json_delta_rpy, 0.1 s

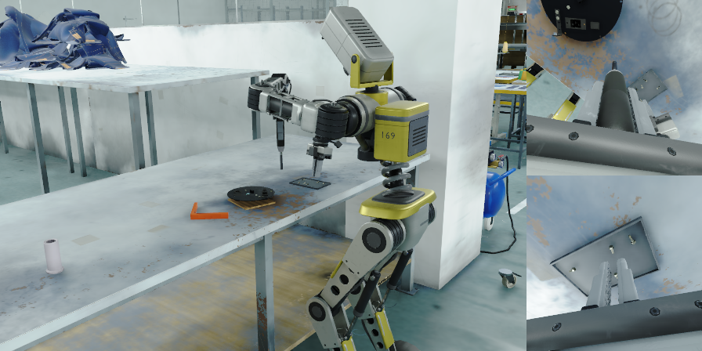R 424 -246 43, 5 18 -98, -96 28 0, 10. L 467 -71 232, -1 -1 -100, 53 -85 1, 30. Base. Camera -794 1528 649, 62 -73 -27, -77 -64 -3

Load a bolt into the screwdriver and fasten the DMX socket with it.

{"right": {"position": {"x": 0.4, "y": -0.4, "z": -2.6}, "rotation": {"roll": 0.0, "pitch": 0.0, "yaw": -0.5}}, "left": {"grip": 0.18}}
